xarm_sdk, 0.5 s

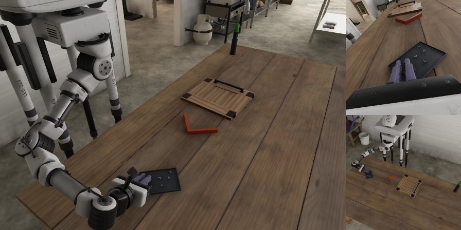R 601 -158 26, -17 88 -44, 98 19 0, 12. Base. Camera 964 -518 672, -46 66 -60, 82 57 0
arm.set_servo_cartesian([601.5, -157.6, 26.1, 179.9, -63.8, 100.9])
arm.set_gripper_position(90)
base.move(0.0, 0.0, 0.0)

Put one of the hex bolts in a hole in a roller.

arm.set_servo_cartesian([602.2, -146.1, 16.7, 179.9, -63.8, 101.4])
base.move(0.0, 0.2, 0.0)
